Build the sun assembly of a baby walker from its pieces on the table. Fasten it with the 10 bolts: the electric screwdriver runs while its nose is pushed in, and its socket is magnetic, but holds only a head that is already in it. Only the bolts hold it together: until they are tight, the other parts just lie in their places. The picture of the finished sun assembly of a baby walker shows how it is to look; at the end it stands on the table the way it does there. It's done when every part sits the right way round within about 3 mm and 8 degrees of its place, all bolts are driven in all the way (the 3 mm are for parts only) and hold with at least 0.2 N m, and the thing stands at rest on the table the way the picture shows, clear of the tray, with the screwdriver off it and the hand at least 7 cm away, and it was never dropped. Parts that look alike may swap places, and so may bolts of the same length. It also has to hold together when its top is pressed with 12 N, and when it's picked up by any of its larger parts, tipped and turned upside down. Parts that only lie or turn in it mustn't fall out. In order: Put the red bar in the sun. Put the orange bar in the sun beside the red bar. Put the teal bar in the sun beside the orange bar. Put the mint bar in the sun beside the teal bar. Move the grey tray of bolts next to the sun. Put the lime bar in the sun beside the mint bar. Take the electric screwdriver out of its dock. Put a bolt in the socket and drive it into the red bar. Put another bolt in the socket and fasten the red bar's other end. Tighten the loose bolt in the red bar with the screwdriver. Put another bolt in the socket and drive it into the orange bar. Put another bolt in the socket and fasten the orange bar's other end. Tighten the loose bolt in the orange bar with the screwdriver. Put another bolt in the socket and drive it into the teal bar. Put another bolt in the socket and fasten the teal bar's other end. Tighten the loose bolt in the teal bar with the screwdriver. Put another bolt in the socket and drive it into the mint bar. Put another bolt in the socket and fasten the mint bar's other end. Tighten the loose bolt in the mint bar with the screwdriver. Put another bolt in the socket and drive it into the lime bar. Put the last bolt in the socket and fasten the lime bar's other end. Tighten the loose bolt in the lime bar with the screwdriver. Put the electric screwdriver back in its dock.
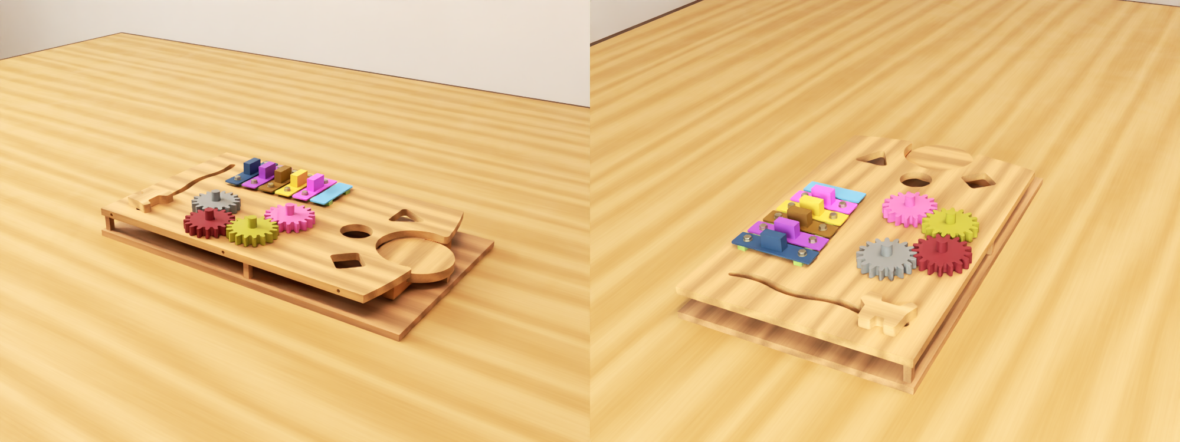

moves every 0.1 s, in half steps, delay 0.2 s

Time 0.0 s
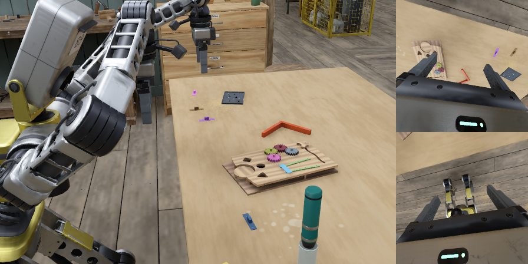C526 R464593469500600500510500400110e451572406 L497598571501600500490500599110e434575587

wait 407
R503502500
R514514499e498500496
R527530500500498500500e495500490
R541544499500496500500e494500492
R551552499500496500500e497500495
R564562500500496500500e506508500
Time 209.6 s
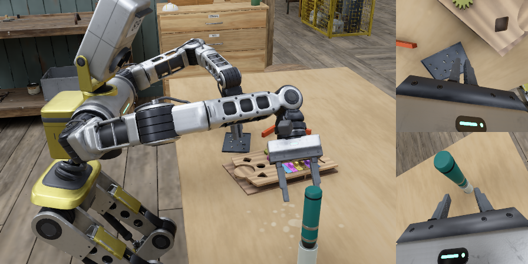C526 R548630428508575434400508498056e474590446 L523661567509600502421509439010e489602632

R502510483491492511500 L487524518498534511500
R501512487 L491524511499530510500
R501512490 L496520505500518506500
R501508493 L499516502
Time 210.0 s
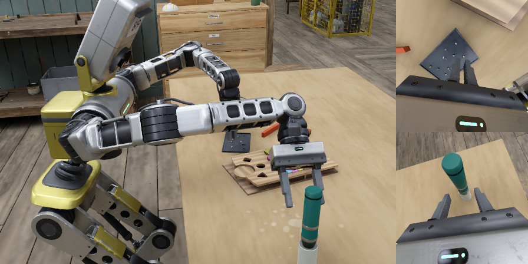C526 R548632425506571430400500491056e475591446 L520665571502600500409502458010e487606637

R501504496 L500512500
R500502497 L500508500
R500502497 L500506500
R500504497 Le500494500
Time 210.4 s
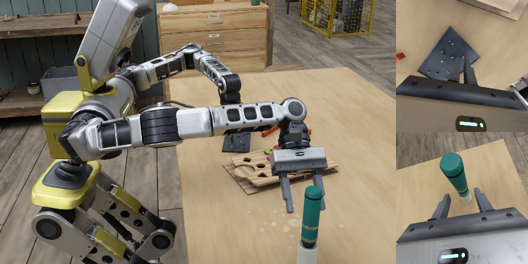C526 R548633424506571430400500491056e475592446 L519669572500600500407500463010e488607637

hold
L500500497
hold
L500500500
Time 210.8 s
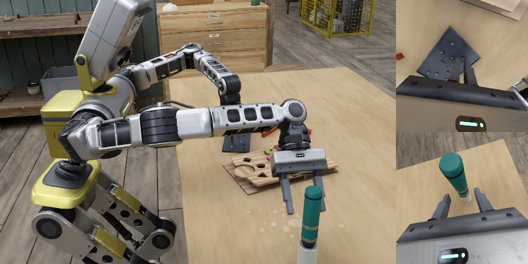C526 R548634423506571430400500491056e475592446 L519669572501600500407500463010e488606636

hold
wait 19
R500502497
R501510487
R502520480
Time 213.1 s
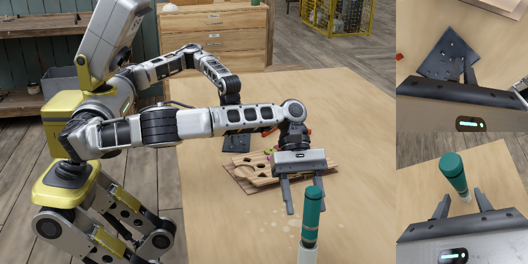C526 R548634423506571430400500491056e475592445 L519669572500600500407500463010e488606637

R501522477
R501520477
R501518477
R503516481
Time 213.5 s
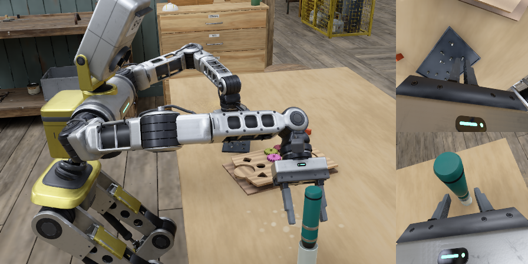C526 R549638419506571430400500491056e475594444 L519669572500600500407500463010e488606637

R502510489
R501506493
hold
R500502497
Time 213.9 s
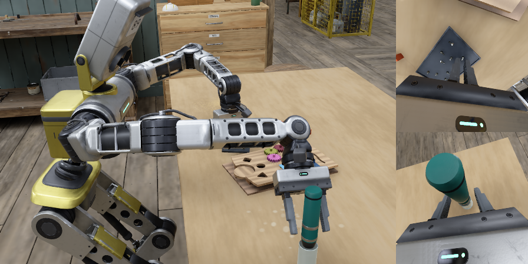C526 R549641416506571430400500491056e475596443 L519669572500600500407500463010e488606637

hold
R501502498
hold
hold
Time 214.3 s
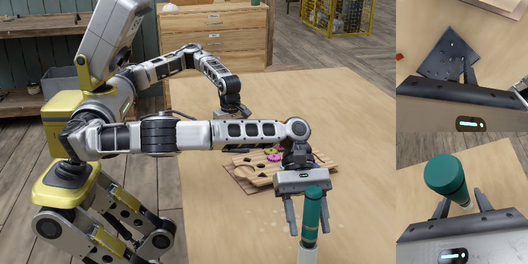C526 R549641415506571430400500491056e475596443 L519669572500600500407500463010e488606637

R500500500500498500460
R500500500500498500460
R498500499500500500460
hold
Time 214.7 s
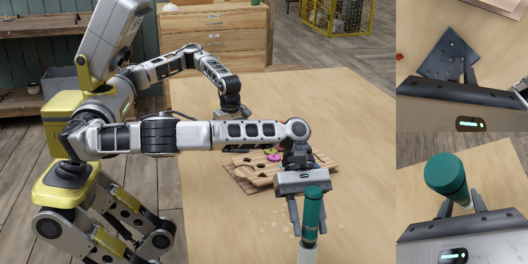C526 R549641415507571430400500490033e475596443 L519669572500600500407500463010e488606637

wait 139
L500500500500498500500
L499504502500496500500
L496508502500494500500
L496510502500494500500
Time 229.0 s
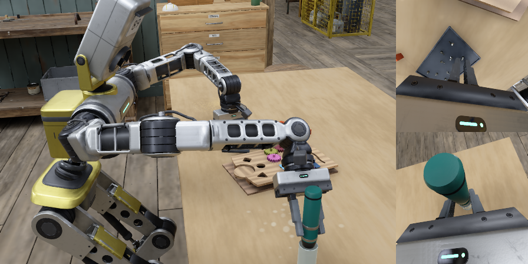C526 R549641415507571430400500491033e474596443 L519670572500600500408500461010e488607637

L499508502
L500508503
L500506500
L500504500
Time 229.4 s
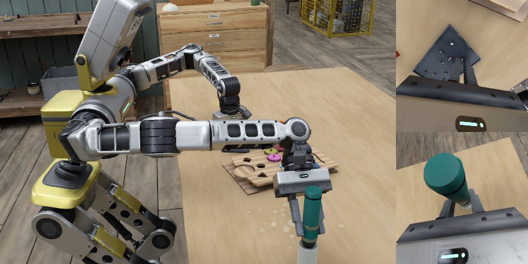C526 R549641415507571430400500491033e474596443 L519671572500600500409500459010e488607637

L500504500
hold
L500502500
hold
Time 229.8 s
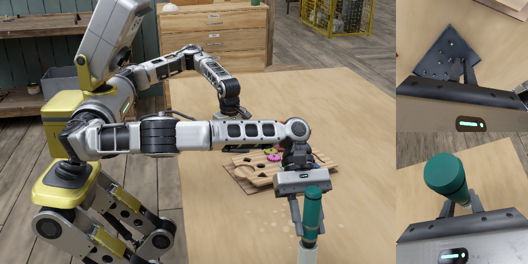C526 R549641415507571430400500491033e474596443 L519672572500600500409500459010e488608637

L500502500500500500490
hold
hold
hold
hold
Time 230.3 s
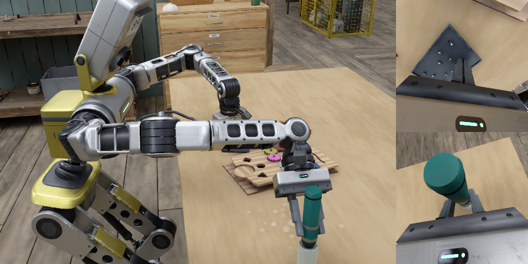C526 R549641415507571430400500491033e474596443 L519672572500600500409500459002e488608637

hold
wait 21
R500498500 L500500500
R500492500 L500490500
R500478500 L500482500497500500500
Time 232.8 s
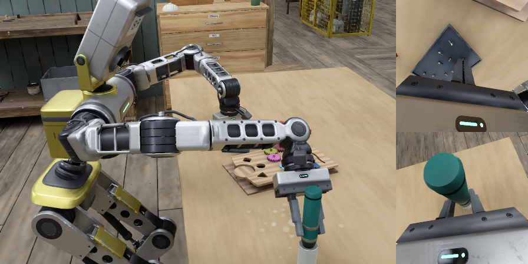C526 R549641415507571430400500491033e474596443 L519672572500600500409500459002e488608637

R501454498 L501478498492502501500
R503438500 L501482498484504500500
R502434501 L503486497480506498500
R500436503497500500500 L504490495477508499500
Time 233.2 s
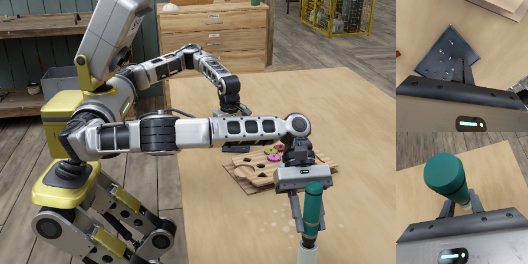C526 R549633415506571430400500491033e474593444 L519668572500600494408498460002e486607640

R499438502 L504490495477506499500
R499442502 L505488497477506499500
R500452503500498500500 L505488497477506499500
R500462506503492503500 L506488500477506499500
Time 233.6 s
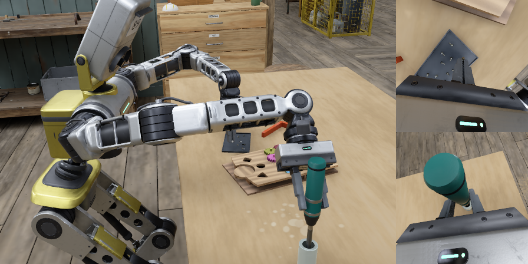C526 R549622415506570429400500491033e474588447 L520666571501598479407493465002e482610645

R500472516509482505500 L508488499476506497500
R498478527512472508500 L508488499476506497500
R498482541512468508500 L510488498479506497500
R497482556512468508500 L510488498479506497500
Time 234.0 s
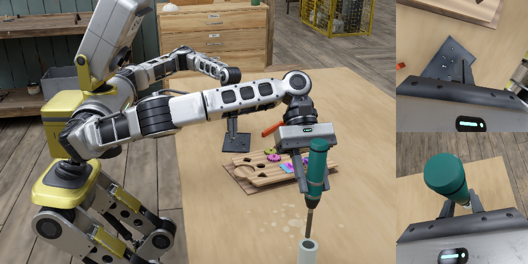C526 R549614417511574433402497481033e472585446 L522663571501592462405489471002e477613650

R496482571512468508500 L508488499477506496500
R494484583510468506500 L508488499477506496500
R492486591509468505500e486480501 L510486498477506496500
R489486597509468505500 L511486499477506496500
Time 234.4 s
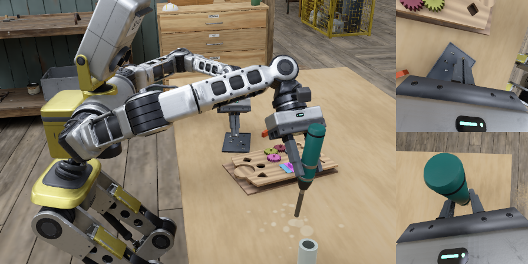C526 R549611431522580445410495457033e468582444 L524661570501585447403487478002e474616653

R490486603509468505500 L511486499477504496500
R490488606509468502500 L508488499477504496500
R489492607507470501500 L508488499477504496500
R489492607506472502500 L510488498477504496500
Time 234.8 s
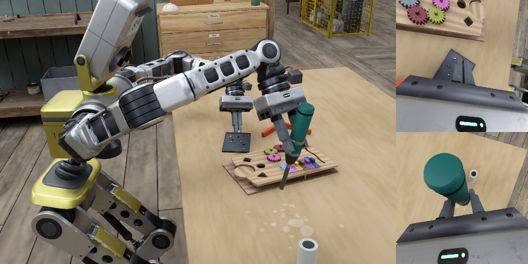C526 R547608452531584457424495435033e466578445 L526658570501574433402487484002e471619655

R490490606504472501500 L510488498478504494500
R489492607506472500500e505484528 L510488498477504493500
R487492609504472498500 L510490498476504495500e496510502
R486492610504472498500 L510490495477504496500
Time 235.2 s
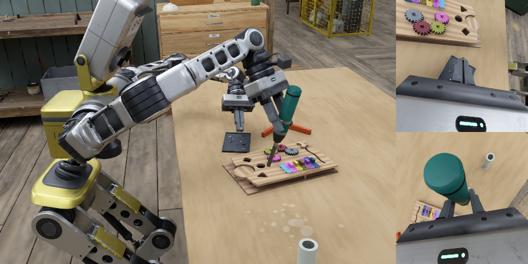C526 R544607476539586468440497420033e468575451 L528655570502562421401489489002e469623657

R487494609504474498500 L508490494478504494500
R487496606504474498500 L508490494477504493500
R484496606503472497500 L507490495477504493500
R484496606502472494500 L505492494477502493500
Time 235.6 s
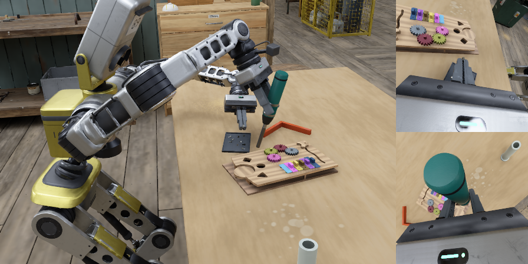C526 R541606500545587479458500409033e471573459 L530653569501547412401492494002e469626656

R486500607502472494500 L504492493477502493500
R487502609502470494500 L505492494478502494500
R488502604501468493500 L504494493478502494500
R490500603502468491500 L502496491480502496500
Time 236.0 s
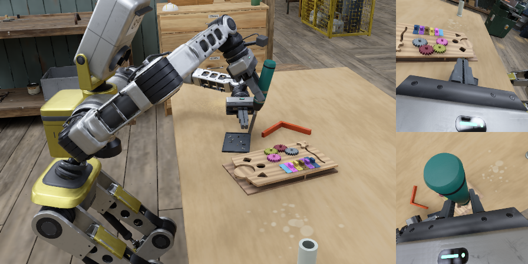C526 R538606524552585491478503402033e474572469 L531651567501531405400496497002e468630656

R490502600502468491500e504502546 L501498493486500495500
R491502596501466490500 L498500493491500498500
R491502586501466487500 L500498494
R492504573501466487500 L500500494
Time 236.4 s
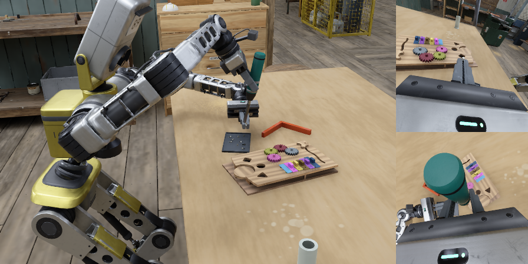C526 R535607547557582506503504400033e476573479 L532650566501518402400500498002e468635655

R494508559500468484500
R495512549500468484500 L500502497
R497514534499470486500 L500500497
R500514518501476487500
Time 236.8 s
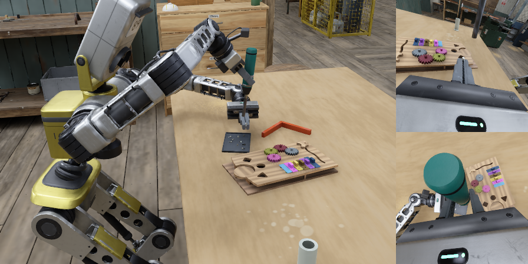C526 R534608562562576521529503404033e478575482 L532650565501517402400499499002e469635655

R499516507501486493500
R499514502
R498508499
R498504499
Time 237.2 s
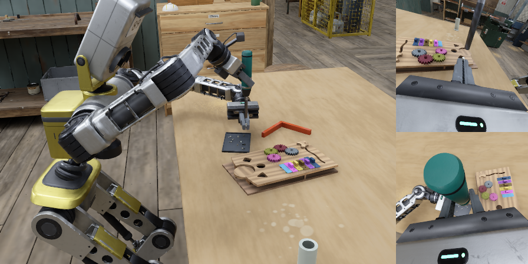C526 R534612566563571530543500410033e480577480 L532650564501518402400499499002e469635655

R500504500
R500502500
hold
hold
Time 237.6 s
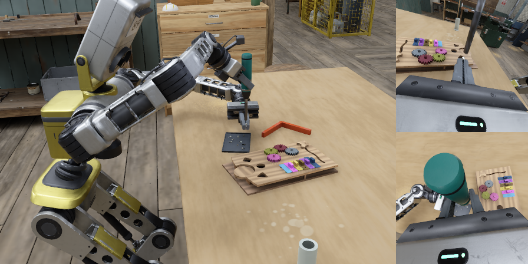C526 R534614566563571530543500410033e480578480 L532650565501518402400499499002e469635655

hold
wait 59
R500504500
R502514501
R502516501
